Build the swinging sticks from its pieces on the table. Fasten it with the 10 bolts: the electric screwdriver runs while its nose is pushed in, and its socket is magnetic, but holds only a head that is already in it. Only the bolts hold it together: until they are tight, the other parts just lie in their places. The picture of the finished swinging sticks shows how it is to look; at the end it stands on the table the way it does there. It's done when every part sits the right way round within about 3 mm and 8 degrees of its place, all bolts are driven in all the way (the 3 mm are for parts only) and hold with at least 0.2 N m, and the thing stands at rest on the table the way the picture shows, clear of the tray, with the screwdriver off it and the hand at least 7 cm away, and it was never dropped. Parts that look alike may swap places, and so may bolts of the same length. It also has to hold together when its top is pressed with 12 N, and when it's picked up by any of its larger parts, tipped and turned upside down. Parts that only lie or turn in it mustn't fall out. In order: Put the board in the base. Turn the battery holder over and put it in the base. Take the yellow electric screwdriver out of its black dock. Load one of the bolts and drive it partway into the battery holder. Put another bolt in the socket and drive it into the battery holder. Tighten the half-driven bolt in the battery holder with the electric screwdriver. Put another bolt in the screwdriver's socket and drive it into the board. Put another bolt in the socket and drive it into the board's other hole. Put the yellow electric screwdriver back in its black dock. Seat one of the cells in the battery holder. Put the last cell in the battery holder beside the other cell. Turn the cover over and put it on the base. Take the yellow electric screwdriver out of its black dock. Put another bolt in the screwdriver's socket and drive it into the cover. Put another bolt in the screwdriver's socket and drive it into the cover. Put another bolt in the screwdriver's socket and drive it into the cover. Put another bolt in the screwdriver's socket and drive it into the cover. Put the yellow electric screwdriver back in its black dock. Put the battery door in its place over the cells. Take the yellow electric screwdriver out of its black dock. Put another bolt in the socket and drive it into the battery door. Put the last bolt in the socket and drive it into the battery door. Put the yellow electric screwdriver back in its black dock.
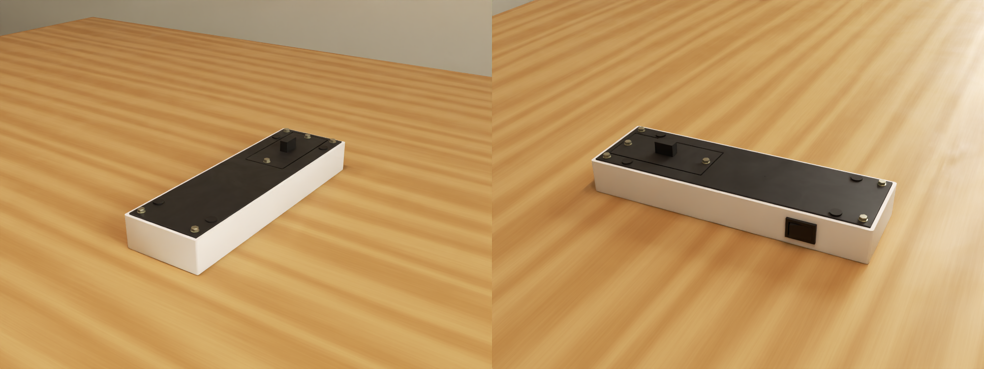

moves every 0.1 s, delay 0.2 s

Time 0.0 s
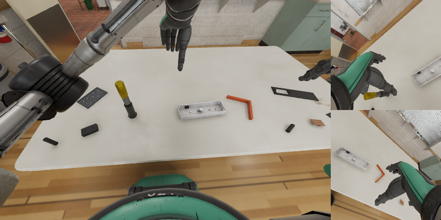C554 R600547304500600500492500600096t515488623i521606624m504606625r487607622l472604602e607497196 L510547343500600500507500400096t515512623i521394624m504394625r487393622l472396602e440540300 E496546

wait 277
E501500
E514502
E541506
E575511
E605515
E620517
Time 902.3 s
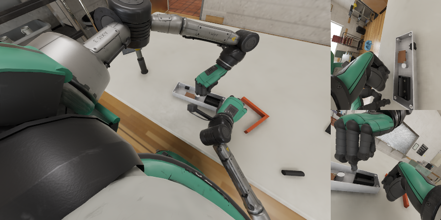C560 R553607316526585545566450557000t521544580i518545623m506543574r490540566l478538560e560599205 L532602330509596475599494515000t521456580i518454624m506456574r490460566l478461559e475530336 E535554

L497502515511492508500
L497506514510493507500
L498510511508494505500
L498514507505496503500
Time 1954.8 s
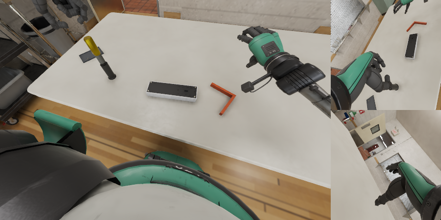C563 R576574351515563576459434563096t515488623i521606624m504606625r488607621l472604602e614564222 L429542345500600500414500448016t517475606i517432608m506457574r490459566l479460559e375528266 E519554

R513492488510490487500
R511492487510490487500
R510492486510490487500
R507492484510490487500
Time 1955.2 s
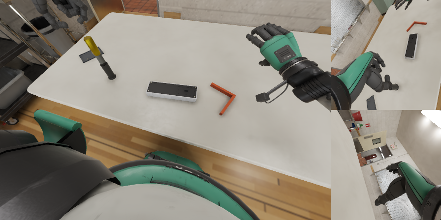C563 R582570347515548586439435546096t515488623i521606624m504606625r488607621l472604602e616561214 L429542345500600500414500448016t517475606i517432608m506457574r490459566l479460559e375528266 E519554

R506491483509490487500
R504492483509489487500
R503492483509489488500
R501491483509489488500e500497489
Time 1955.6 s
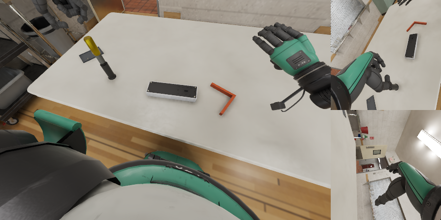C563 R585566341509534594423443528096t515488623i521606624m504606625r488607621l472604602e616561207 L429542345500600500414500448016t517475606i517432608m506457574r490459566l479460559e375528266 E519554

R500490481508488488500
R498490480508488488500
R498490479508488488500
R496489479507487488500
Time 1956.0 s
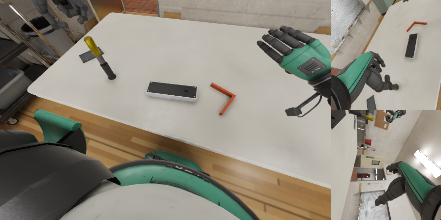C563 R585562334499521598411456508096t515488623i521606624m504606625r488607621l472604602e617559202 L429542345500600500414500448016t517475606i517432608m506457574r490459566l479460559e375528266 E519554

R496489478507486488500
R495489477507486489500
R495491476507486489500
R494491475507486489500
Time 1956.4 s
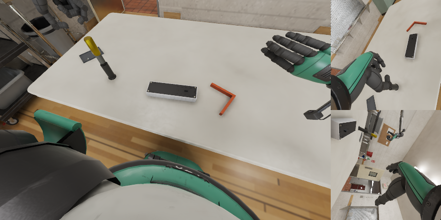C562 R583558325484512598405472488096t515488623i521606624m504606625r488607621l472604602e618554199 L429542345500600500414500448016t517475606i517432608m506457574r490459566l479460559e375528266 E519554

R494491474506485490500e503488494
R494492473506484490500
R494493475505485491500
R495493478504487492500
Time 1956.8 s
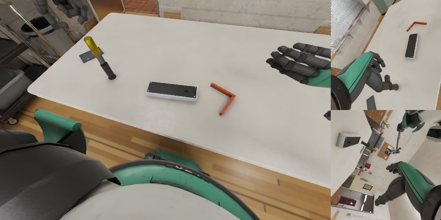C562 R581555316469507595406487470096t515488623i521606624m504606625r488607621l472604602e620548196 L429542345500600500414500448016t517475606i517432608m506457574r490459566l479460559e375529266 E519554

R495495483503490494500
R497496488502493496500
R498498494501496498500
hold
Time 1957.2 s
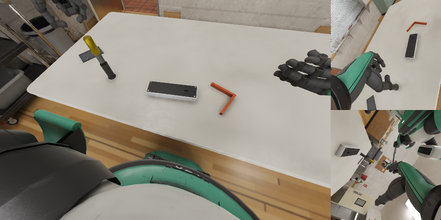C563 R578551305450506587413502450096t515488623i521606624m504606625r488607621l472604602e620543194 L429542345500600500414500448016t517475606i517432608m506457574r490459566l479460559e375528266 E519554

hold
hold
hold
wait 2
B500503500
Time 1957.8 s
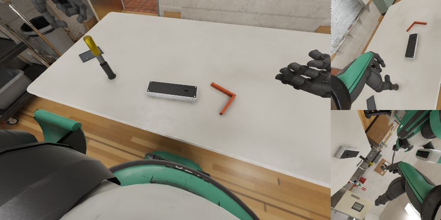C563 R577551304447506585415504447096t515488623i521606624m504606625r488607621l472604602e621542194 L429542345500600500414500448016t517475606i517432608m506457574r490459566l479460559e375528266 E519554

B500508500
B500514500
R497499500 B500519500
B500525500
B500531500
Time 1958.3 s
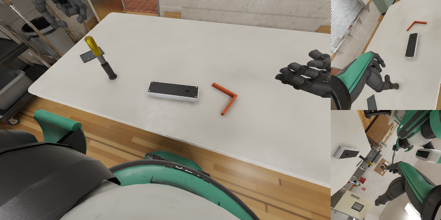C563 R577549306447506584416503446096t515488623i521606624m504606625r488607621l472604602e620540197 L428539346500600500415500447016t517475606i517432608m506457574r490459566l479460559e374526267 E519554

B500536500
B500540500
B500544500
B499549500
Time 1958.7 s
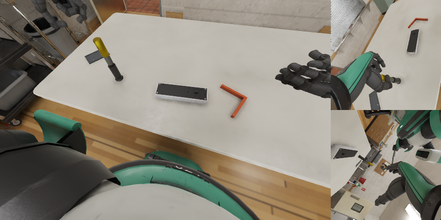C562 R574551304447506585415504447096t515488623i521606624m504606625r488607621l472604602e617543195 L426542345500600500414500448016t517475606i517432608m506457574r490459566l479460559e372529267 E519554

B499553500
B500557500
B500560500
B500562500
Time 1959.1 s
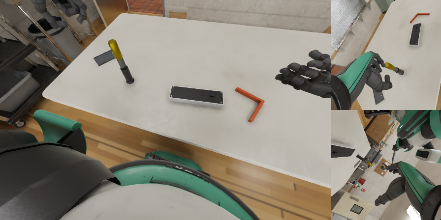C563 R574551304447506585415503447096t515488623i521606624m504606625r488607621l472604602e617543195 L426542345500600500414500448016t517475606i517432608m506457574r490459566l479460559e372529267 E519554

B500564500
B500566500
B499567499
B499568500
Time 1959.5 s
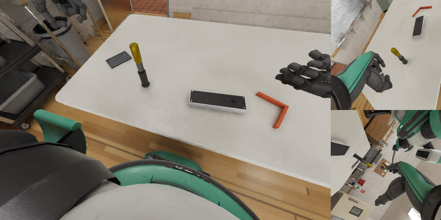C563 R575551304447506584416504446096t515488623i521606624m504606625r488607621l472604602e620543195 L427542344500600500415500448016t517475606i517432608m506457574r490459566l479460559e374529265 E519554

B500568500
B500568500
B500567499
B500566500
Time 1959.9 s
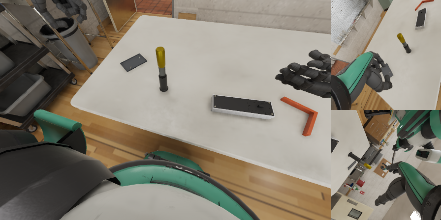C563 R575552309447506585415504447096t515488623i521606624m504606625r488607621l472604602e618544199 L426543350500600500414500448016t517475606i517432608m506457574r490459566l479460559e373530271 E519554

B500564500
B499562500
B499560500
B500556500
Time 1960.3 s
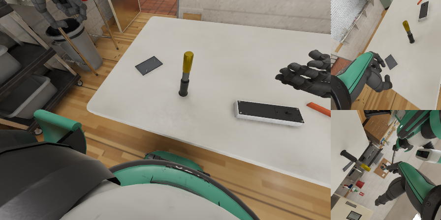C562 R574547305448506585415504448096t515488623i521606624m504606625r488607621l472604602e617539195 L427538347500600500414500449016t517475606i517432608m506457574r490459566l479460559e372525269 E519554

B500553500
B500549500
B500545500
B500539500
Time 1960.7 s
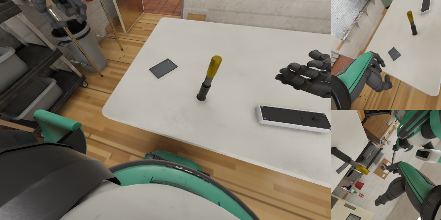C563 R574547303447506585415504447096t515488623i521606624m504606625r488607621l472604602e619539194 L426538344500600500415500448016t517475606i517432608m506457574r490459566l479460559e373525265 E519554

B500535500
B500530500
B500525500
B500519500
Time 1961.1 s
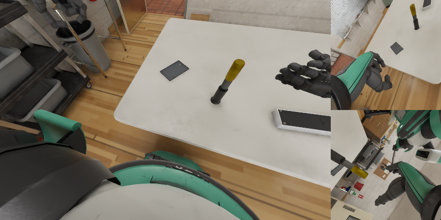C563 R576549307447506585416504447096t515488623i521606624m504606625r488607621l472604602e620541197 L427540347500600500415500448016t517475606i517432608m506457574r490459566l479460559e375527268 E519554

B500513500
B500507500
hold
hold
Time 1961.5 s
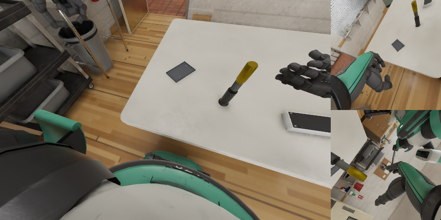C562 R582550302447506584416504447096t515488623i521606624m504606625r488607621l472604602e627542192 L433541342500600500415500448016t517475606i517432608m506457574r490459566l479460559e381528263 E519554

hold
hold
hold
hold
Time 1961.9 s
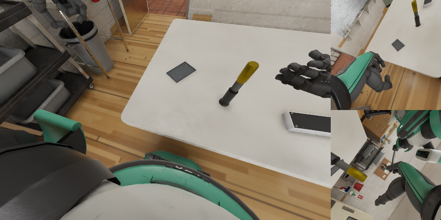C562 R582550301447506584416504447096t515488623i521606624m504606625r488607621l472604602e626542192 L434541342500600500415500448016t517475606i517432608m506457574r490459566l479460559e380528263 E519554

hold
hold
hold
hold
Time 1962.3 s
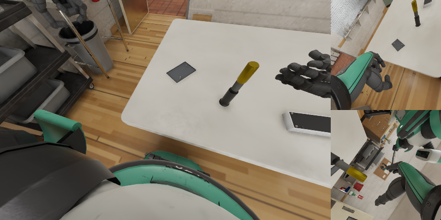C562 R582550301447506584416504447096t515488623i521606624m504606625r488607621l472604602e627542192 L434541342500600500415500448016t517475606i517432608m506457574r490459566l479460559e381528263 E519554

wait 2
R500502500
R500506500
R500514500
R500522499
R501531499
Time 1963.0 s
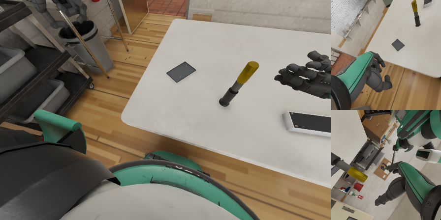C562 R582551301447506584416504447096t515488623i521606624m504606625r488607621l472604602e626542192 L434541342500600500415500448016t517475606i517432608m506457574r490459566l479460559e381528263 E519554

R501537499
R501538500
R500534500
R500525500
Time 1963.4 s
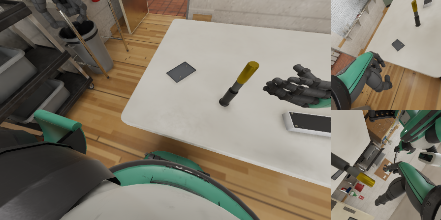C562 R582563301447506584416504447096t515488623i521606624m504606625r488607621l472604602e625548192 L434541342500600500415500448016t517475606i517432608m506457574r490459566l479460559e381528263 E519554

R500516500
R500509500
hold
hold
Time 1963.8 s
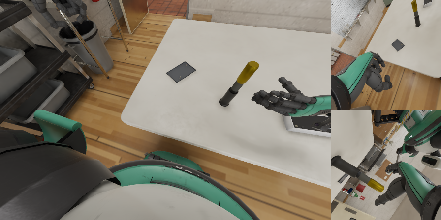C562 R582574301447506584416504446096t515488623i521606624m504606625r488607621l472604602e623554193 L434541342500600500415500448016t517475606i517432608m506457574r490459566l479460559e381528263 E519554

hold
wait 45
R499500501
R497500504
R495500509
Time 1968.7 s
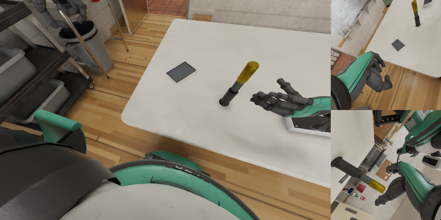C562 R582575301447506584416504447096t515488623i521606624m504606625r488607621l472604602e623554193 L434541342500600500415500448016t517475606i517432608m506457574r490459566l479460559e381528263 E519554

R492500514
R488500519
R486501522
R485501524
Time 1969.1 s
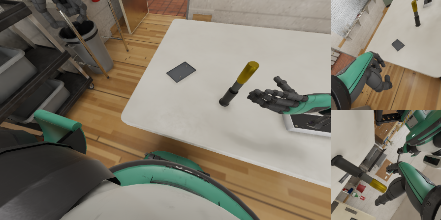C562 R581575305447506584416504447096t515488623i521606624m504606625r488607621l472604602e623557196 L434541342500600500415500448016t517475606i517432608m506457574r490459566l479460559e381528263 E519554

R484502525
R484501525
R484502524
R486501522
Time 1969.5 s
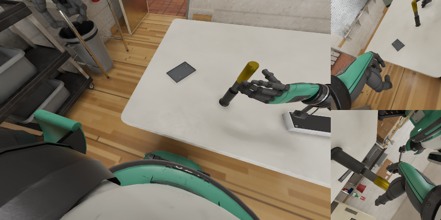C562 R574576314447506584416504446096t515488623i521606624m504606625r488607621l472604602e620564205 L434541342500600500415500448016t517475606i517432608m506457574r490459566l479460559e381528263 E519554

R488501519
R490500515
R492500511
R494500509
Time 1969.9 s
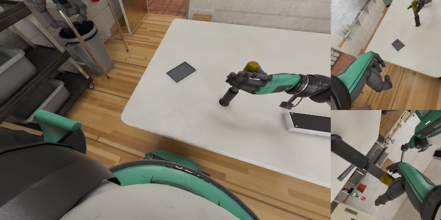C562 R569576323447506584416504446096t515488623i521606624m504606625r488607621l472604602e617569214 L434541342500600500415500448016t517475606i517432608m506457574r490459566l479460559e381528263 E519554

R495500508
R496500507
R496500506
R497500504
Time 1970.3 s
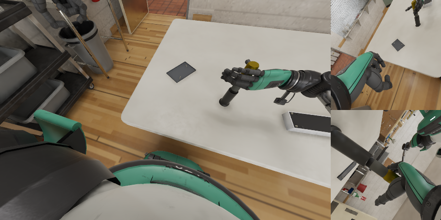C562 R566576327447506584416504446096t515488623i521606624m504606625r488607621l472604602e616570218 L434541342500600500415500448016t517475606i517432608m506457574r490459566l479460559e381528263 E519554

R498500503
hold
hold
hold
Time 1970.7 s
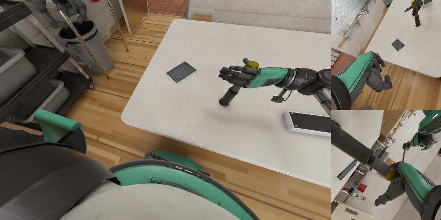C562 R565577329447506584416504446096t515488623i521606624m504606625r488607621l472604602e615571220 L434541342500600500415500448016t517475606i517432608m506457574r490459566l479460559e381528263 E519554

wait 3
Ri500499501
Rt504509503i500481503m500492500r500498501
Rt511530504i500448492m501463493r500480501l501491504
Rt515553496i499435463m501438465r501439481l503460506
Rt514561483i499459438m501447444r502433450l506436483
